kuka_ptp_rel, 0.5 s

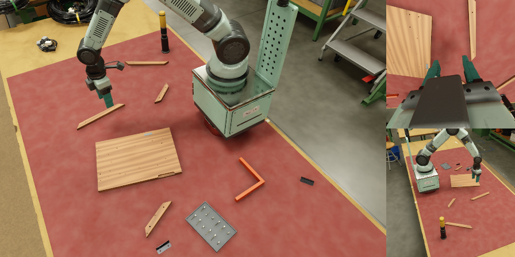R joints 23 40 -2 106 2 34 -33, 432 -228 922, 0 0 -100, 11 -99 0, 56. Camera 552 655 1690, -33 -57 -76, -86 51 -1

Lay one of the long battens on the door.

PTP_REL {A1 9.83, A2 11.54, A3 1.57, A4 -7.71, A5 -1.38, A6 -3.85, A7 -9.08}
GRIP(47.9)
